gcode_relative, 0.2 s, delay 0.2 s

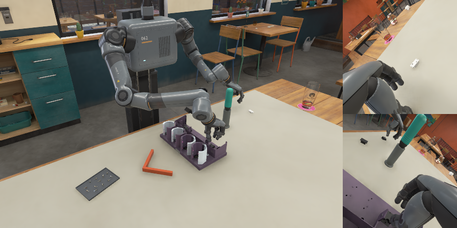R 557 40 73, 1 0 -100, -7 100 0, 23, tips 17 27 123, 25 66 125, 6 66 125, -13 40 67. L 321 433 50, 1 0 -100, -48 -87 0, 46, tips 17 -15 123, 26 -78 125, 6 -78 125, -13 -40 67. Base. Camera 1192 -603 731, -72 47 -51, 55 84 -1

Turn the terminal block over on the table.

T1 G91 G1 X0.3 Y-0.1 Z0.6 A0.0 B0.0 C0.0 S23.2
